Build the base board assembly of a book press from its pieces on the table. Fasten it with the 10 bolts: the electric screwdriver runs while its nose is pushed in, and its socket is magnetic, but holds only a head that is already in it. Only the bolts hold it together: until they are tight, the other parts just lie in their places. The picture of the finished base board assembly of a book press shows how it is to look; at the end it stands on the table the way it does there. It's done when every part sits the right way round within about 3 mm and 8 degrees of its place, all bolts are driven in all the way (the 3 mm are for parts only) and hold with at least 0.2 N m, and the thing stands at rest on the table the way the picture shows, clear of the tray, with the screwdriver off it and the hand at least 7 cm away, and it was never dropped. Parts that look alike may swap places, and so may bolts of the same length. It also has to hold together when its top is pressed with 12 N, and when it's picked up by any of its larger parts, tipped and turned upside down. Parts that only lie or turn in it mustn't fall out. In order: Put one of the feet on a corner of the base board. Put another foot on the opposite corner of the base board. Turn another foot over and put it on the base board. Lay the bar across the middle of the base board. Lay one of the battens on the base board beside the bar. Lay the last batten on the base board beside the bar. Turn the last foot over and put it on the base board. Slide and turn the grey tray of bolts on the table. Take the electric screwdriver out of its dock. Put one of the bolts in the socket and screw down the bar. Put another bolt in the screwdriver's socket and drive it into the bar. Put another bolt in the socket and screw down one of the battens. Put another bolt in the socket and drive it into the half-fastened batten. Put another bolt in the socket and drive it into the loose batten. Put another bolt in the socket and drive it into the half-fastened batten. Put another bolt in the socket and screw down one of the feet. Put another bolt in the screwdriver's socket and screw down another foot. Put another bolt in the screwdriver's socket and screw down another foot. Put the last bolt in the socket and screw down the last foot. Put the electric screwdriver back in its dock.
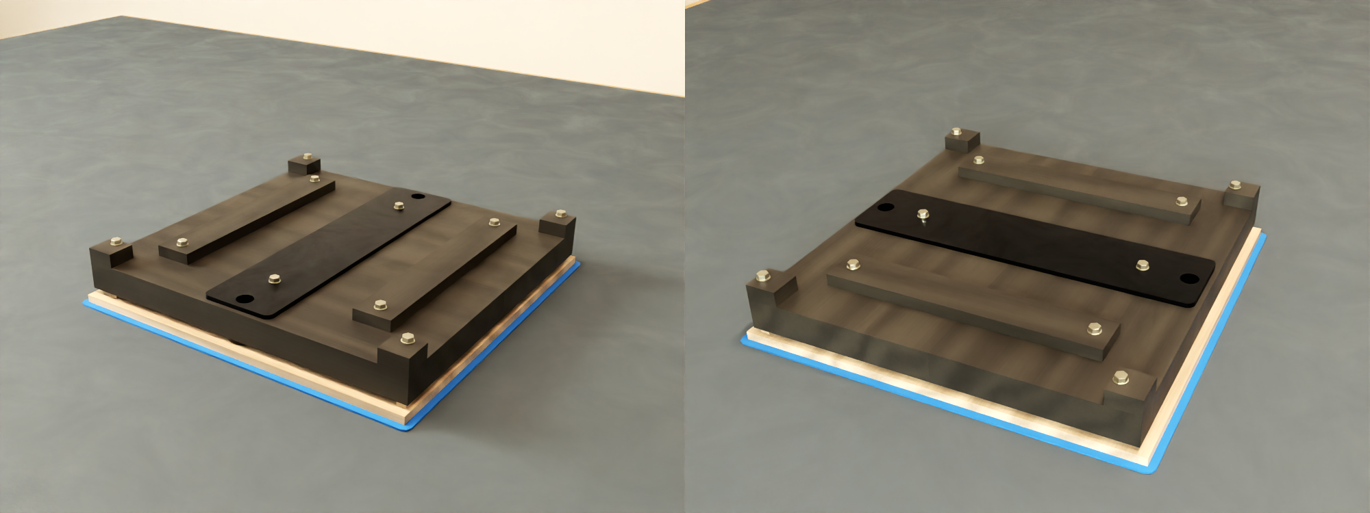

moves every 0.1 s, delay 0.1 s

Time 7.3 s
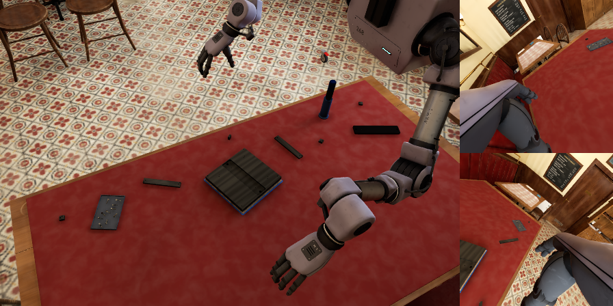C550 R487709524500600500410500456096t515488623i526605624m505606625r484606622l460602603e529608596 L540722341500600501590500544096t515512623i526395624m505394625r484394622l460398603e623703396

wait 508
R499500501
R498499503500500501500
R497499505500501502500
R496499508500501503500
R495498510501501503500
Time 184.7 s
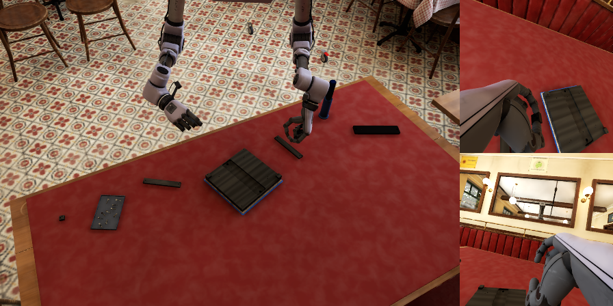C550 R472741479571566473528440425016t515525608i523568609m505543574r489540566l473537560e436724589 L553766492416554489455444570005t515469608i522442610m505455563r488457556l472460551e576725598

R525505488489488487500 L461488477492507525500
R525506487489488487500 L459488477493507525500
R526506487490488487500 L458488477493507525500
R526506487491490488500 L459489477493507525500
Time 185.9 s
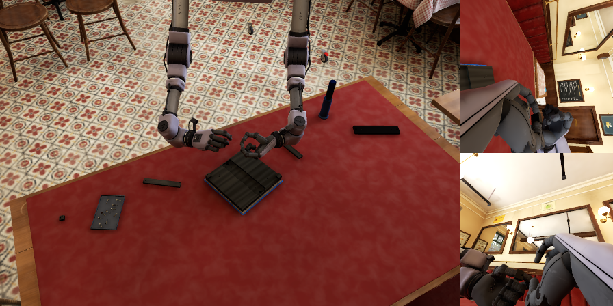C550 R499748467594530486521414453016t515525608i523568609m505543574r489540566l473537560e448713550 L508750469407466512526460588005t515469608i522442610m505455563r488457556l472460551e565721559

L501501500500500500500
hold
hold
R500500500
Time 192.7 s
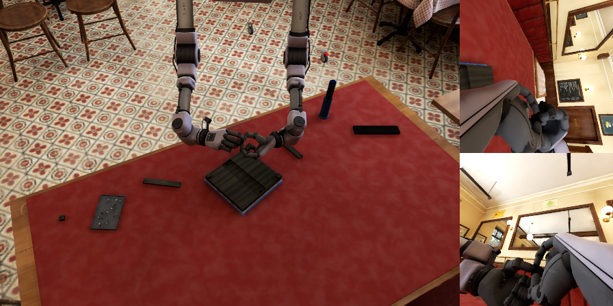C550 R511751468592534482522415453004t515533608i522560609m505544569r489540561l473537556e456716554 L508750469407466512526460588005t515468608i522442610m505455563r488457556l472460551e565721558

Rm500500497r500501497l500501498 Lt500501500i500499500
Rm500500497r500501497l500501498
Rm500500497l500501498 Lt500501500i500499500
Rr500501498l500501498 Li500499500
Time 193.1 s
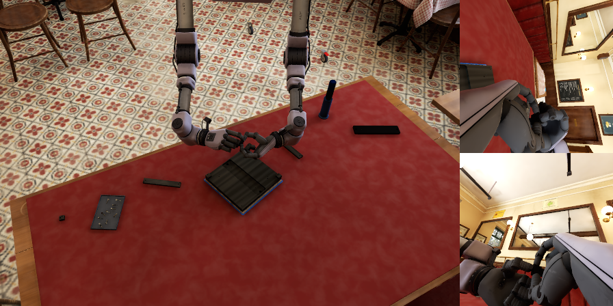C550 R511751468592534482523415453004t515533608i522560609m505544565r488541557l473538553e456716554 L508750469407466512526460588007t514470608i522440610m505455563r488457556l472460551e565721558

Rm500501498 Lt500505500i500496499
Rr500501499l500501499 Lt501508500i501491499m500501505r500502504l500501503
Rm500501499l500501499 Lt501506500m500502507r500503506l501502505
Rr500501500 Lt501501500m500502507r500503507l501502506
L502501500i500499500m500500506r500501505
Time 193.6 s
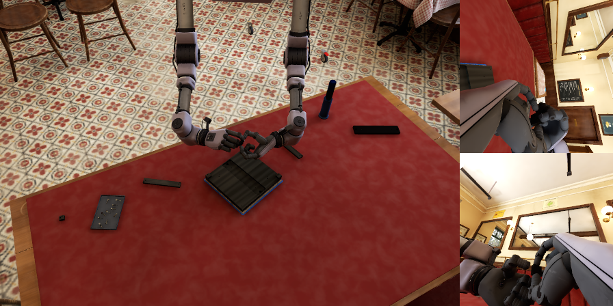C550 R511751468592534482523415453004t515533608i522559610m505545563r488542556l472540551e456716554 L508750469407466512526460588016t515476608i523434609m505456566r488458558l472461553e565721558

L508503499r500500504l500500503
L514504498m500499503l500500502
L517505498
L518507498r500500501
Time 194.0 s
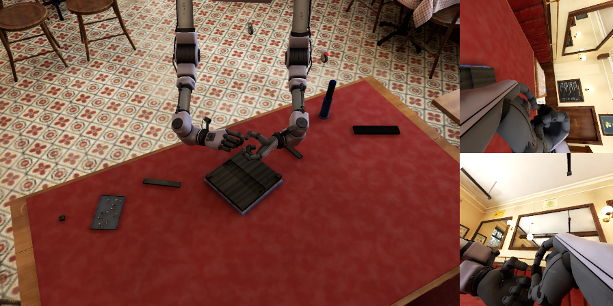C550 R511751468592534482522415453004t515533608i522559610m505545563r488543556l472540551e456716554 L511751469407466512526460588017t515476608i523431609m505456573r489460565l473462559e567721557

L517506498
L513504498
L507503499
L502501500
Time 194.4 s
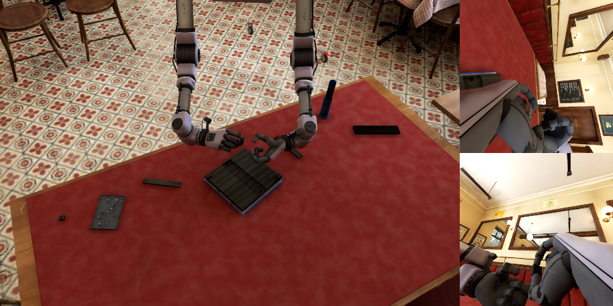C550 R511751468592534482522415453004t515533608i522559610m505545563r488543556l472540551e456716554 L517753468407466512526460588017t515476608i523431609m505456574r489460566l473462559e572719554

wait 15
Rt503512495
hold
hold
hold
hold
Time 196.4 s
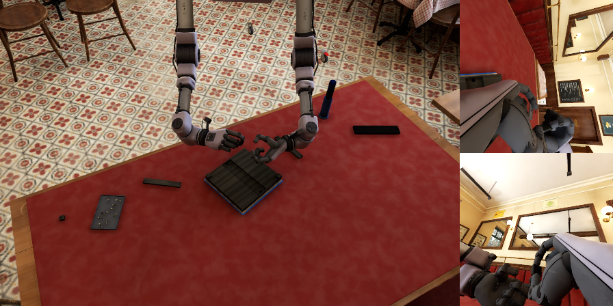C550 R511751468592534482522415453004t515533608i522559610m505545563r488543556l472540551e456716554 L518754468407466512526460588017t515476608i523431609m505456574r489460566l473462559e572719554

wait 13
Rt504512494
hold
hold
hold
R497499501 L501499500500501499500
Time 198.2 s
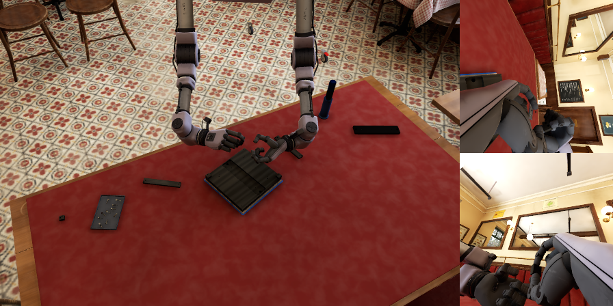C550 R511751468592534482522415453005t516533608i522559610m505545563r488543556l472540551e456716554 L518754468407466512526460588017t515476608i523431609m505456574r489460566l473462559e572719554

R491497502t502512494 L505498501499501496500
R483496504501501501500 L509496503497501492500
R474497508505504502500 L513494505496502488500
R468501512510507504500 L518491505495502484500
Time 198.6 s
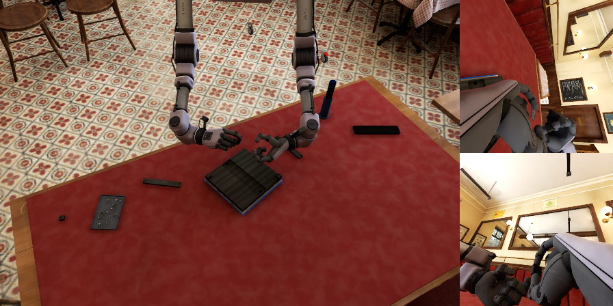C550 R508750468592534482523415453004t516533608i522559610m505545563r488543556l472540551e454717557 L520753468406470514526460588017t515476608i523431609m505456574r489460566l473462559e574720557

R468507514516510506500 L521490506493502481500
R469511515519513507500 L523489507493503479500
R470513515520514508500 L523488508493503479500
R470514515520514508500 L523488507493503479500
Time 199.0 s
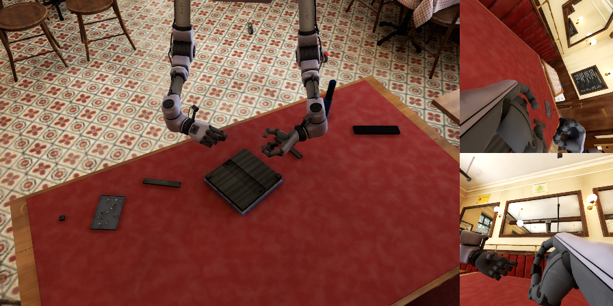C550 R493752474586547478521429432004t515533608i522559610m505545563r488543556l472540551e449724576 L529750471402501519517462591017t515476608i523431609m505456574r489460566l473462559e579722565

R470513514520514508500 L522488507492504479500
R470513513520514509500 L522489507493504479500
R470514513521514509500 L522489507493503478500
R470514513520514509500 L521490508493503479500
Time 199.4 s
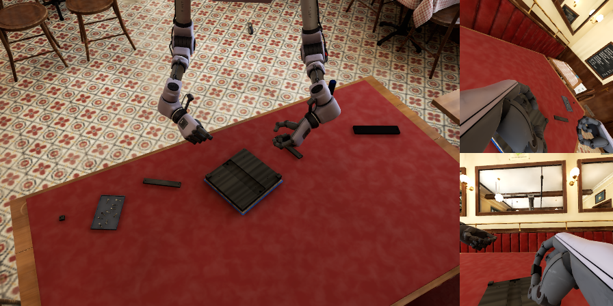C550 R481758480576561478514452413004t515533608i522559610m505545563r488543556l472540551e448726591 L538746474407531522511467594017t515476608i523431609m505456574r489460566l473462559e585722570

R469514514520514509500 L520489508493504479500
R469514513521515509500 L521490508493504478500
R469515513521515509500t503512495 L521490508493504478500
R470515513521514509500 L521490508493504478500
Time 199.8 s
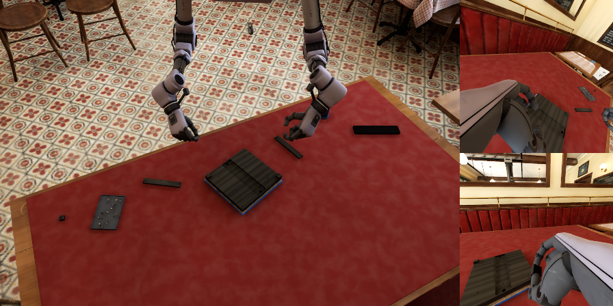C550 R465765487562577485496485401004t515533608i522559609m505545563r488543556l472540551e450726597 L549742478426565520505476597017t515476608i523431609m505456574r489460566l473462559e587722573

R470515513521513509500 L521491507493504478500
R469515512522513509500 L520491507493504478500
R469516512522514510500 L520491508493504478500
R469516512521514510500 L519492509493504479500
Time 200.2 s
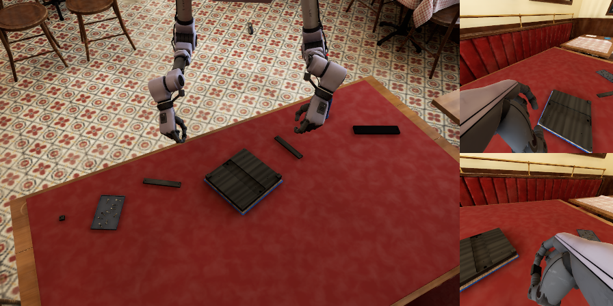C550 R451771493550586500476514404004t516533608i522559609m505545563r488543556l472540551e449726597 L560739481453587514504486599017t515476608i523431609m505456574r489460566l473462559e585723575

R469517513522514509500 L520493510493504478500
R470515512521513509500 L518493509494504479500
R473513510519511508500 L515494507495503482500
R478512508516509507500 L513496505496502485500
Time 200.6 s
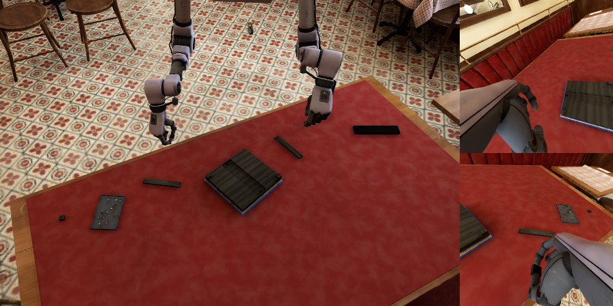C550 R437778499541590517454536419004t516533608i522559609m505545563r488543556l472540551e447726591 L570736484482598506505495600017t515476608i523431609m505456574r489460566l473462559e579724578

R484509506512507505500 L509498504497502489500
R490506504507504503500 L505498503498502493500
hold
R499501501501500501500
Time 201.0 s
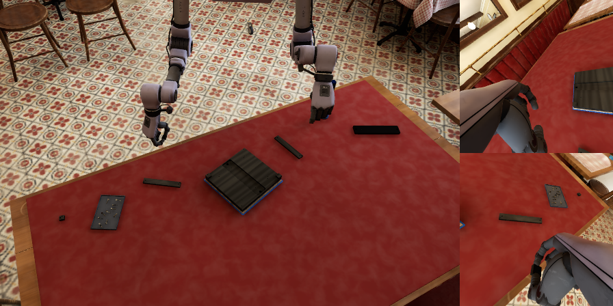C550 R430781502537588528443546432004t516533608i522559609m505545563r488543556l472540551e445725585 L575734486499600500508500600017t515476608i523431609m505456574r489460566l473462559e574725580

hold
hold
L500500500
hold
B500502501
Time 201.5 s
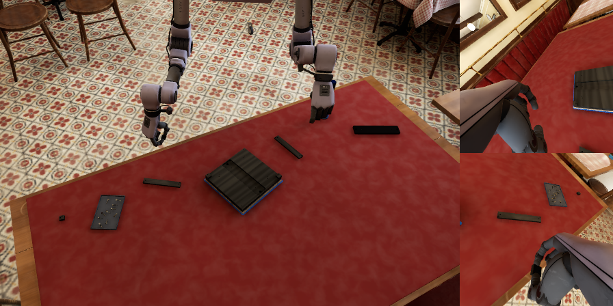C550 R429782503536589529442546432004t516533608i522559609m505545563r488543556l472540551e445725585 L575734486500600501508499600017t515476608i523431609m505456574r489460566l473462559e574725580

B497510505
B493524511
B489538517
B486549522
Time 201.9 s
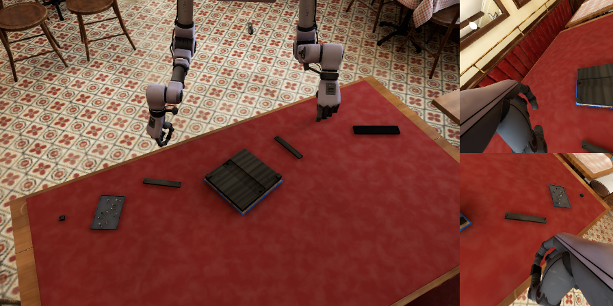C550 R438781502536589530444546431004t516533608i522559609m505545563r488543556l472540551e450725585 L583734489500600501506499600017t515476608i523431609m505456574r489460566l473462559e579725582

B484554525
B484555526
B485550524
B488541519
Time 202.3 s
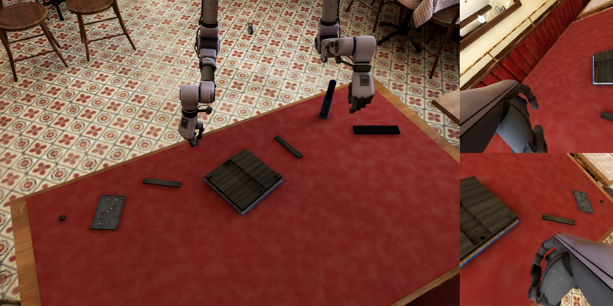C550 R470782503534588532449546427004t516533608i522559609m505545563r488543556l472540551e475725586 L616734501500600501498499600017t515476608i523431609m505456574r489460566l473462559e603725592

B491529514
B496513506
B498508504
B498516507
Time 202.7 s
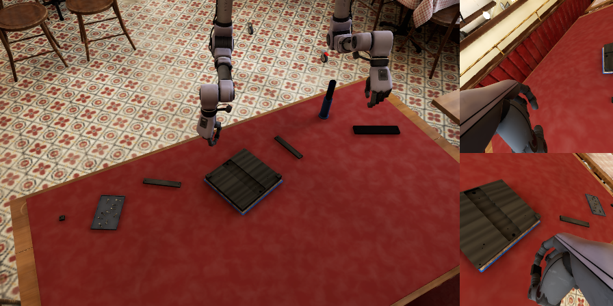C550 R484782504532589533452546425004t516533608i522559609m505545563r488543556l472540551e489725587 L630734507499600500495500600017t515476608i523431609m505456574r489460566l473462559e617725600

B496531514
B493545521
B492554524
B491557525
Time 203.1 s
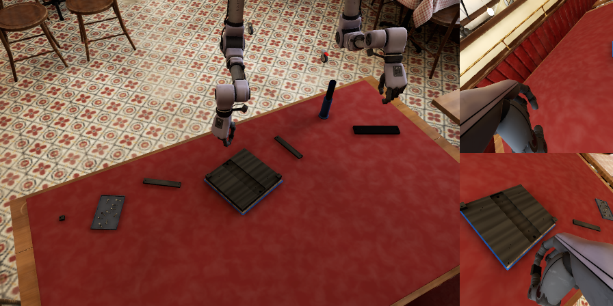C550 R504781504531589535456546423004t516533608i522559609m505545563r488543556l472540551e501725588 L650734514500600500490499599017t515476608i523431609m505456574r489460566l473462559e629725604

B491555525
B492548522
B494537517
B497523510
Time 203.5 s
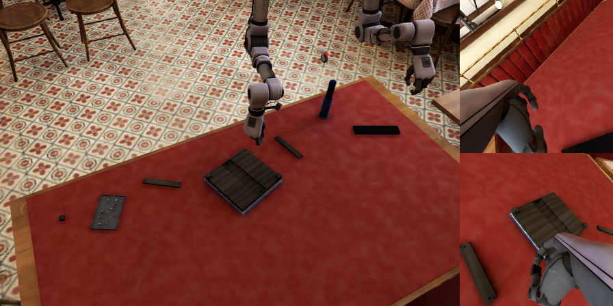C550 R534782506528588537461546420004t516533608i522559609m505545563r488543556l472540551e526725589 L679734526500600500483499599017t515476608i523431609m505456574r489460566l473462559e653725616

R497499499
hold
hold
hold
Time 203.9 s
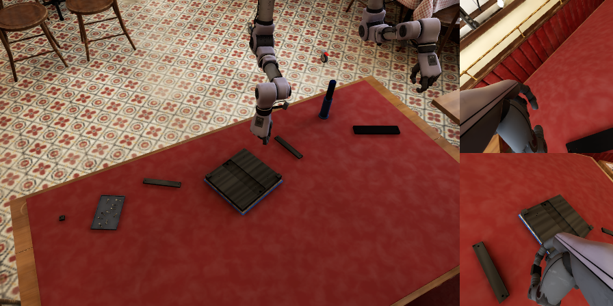C550 R538781506528589537462546420004t516533608i522559609m505545563r488543556l472540551e533725590 L683734528499600500482500598017t515476608i523431609m505456574r489460566l473462559e659725619

hold
hold
hold
hold
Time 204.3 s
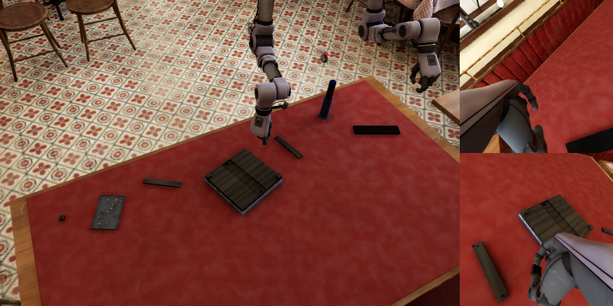C550 R538782507528589537462546420004t516533608i522559609m505545563r488543556l472540551e532725590 L683734528499600500482499598017t515476608i523431609m505456574r489460566l473462559e658725619

hold
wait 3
R499500500
R495500499498503502500t502512494
R490501498496506504500
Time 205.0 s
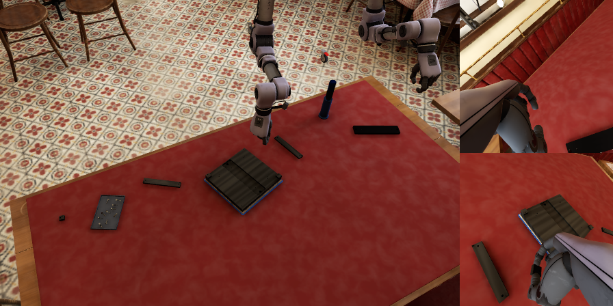C550 R538782506528589537461545420004t516533608i522559609m505545563r488543556l472540551e532725590 L683734528500600500482499598017t515476608i523431609m505456574r489460566l473462559e658725619

R484501497494509508500
R478501495493513510500
R473502494491516512500
R470503494489517514500
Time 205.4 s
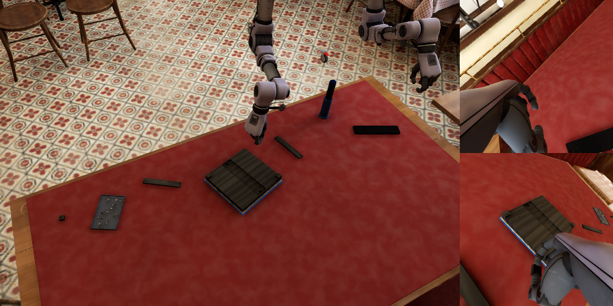C550 R532782505523594526447535423004t515533608i522559609m505545563r488543556l472540551e532725593 L683734528500600500482499598017t515476608i523431609m505456574r489460566l473462559e658725619

R470503494489517515500
R470503494489517514500
R473504494490516513500
R477507495492514511500
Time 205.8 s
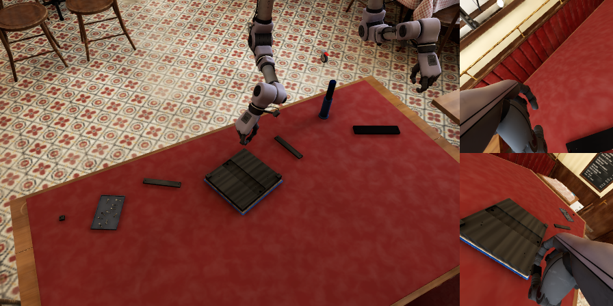C550 R516783501505600505422508438004t515533608i522559609m505545563r488543556l472540551e531725595 L683734528500600500482499598017t515476608i523431609m505456574r489460566l473462559e658725619

R486513496494509507500
R493518498497504504500
R497518500
R499514500
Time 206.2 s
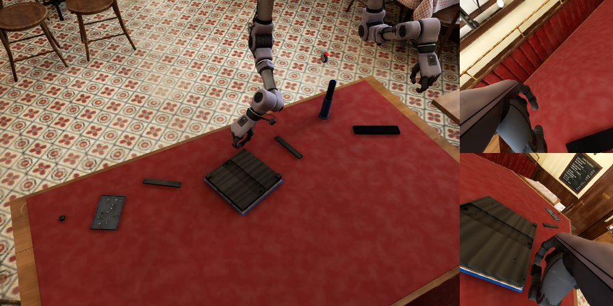C550 R510790499496600498415496447004t515533608i522559609m505545563r488543556l472540551e532725594 L683734528500600500482499598017t515476608i523431609m505456574r489460566l473462559e658725619

R500507500
hold
hold
hold
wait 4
